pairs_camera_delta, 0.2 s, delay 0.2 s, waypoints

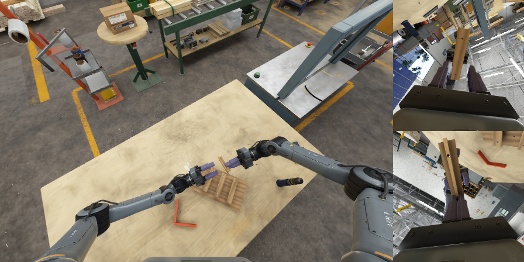R 162 180 678, -91 41 -1, 39 88 27, 5. L 94 202 702, 91 -41 1, -39 -88 -29, 46. Base. Head 0 64. Camera 928, 0 -44 -90

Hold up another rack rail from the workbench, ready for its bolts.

R: position x=+0 y=+0 z=+0 grip=-5 | L: position x=+20 y=-9 z=+0 | base forward=+0 left=-1 turn_left=+0.0 | head pan=+0.1 tilt=+0.0
